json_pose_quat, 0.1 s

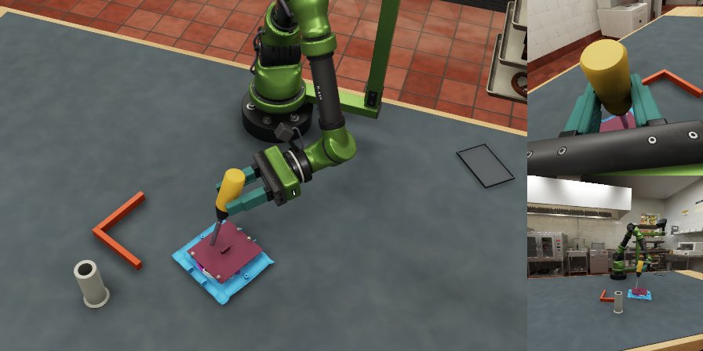R 392 44 169, 68 -71 -19, -71 -70 4, 37. Camera 990 333 993, -61 -23 -76, -35 94 0
{"arm": {"position": [0.392, 0.044, 0.169], "rotation": [0.260, 0.715, -0.286, 0.583], "gripper": 0.037}}

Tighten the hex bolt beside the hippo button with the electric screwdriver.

{"arm": {"position": [0.379, 0.055, 0.180], "rotation": [0.224, 0.762, -0.311, 0.521], "gripper": 0.027}}
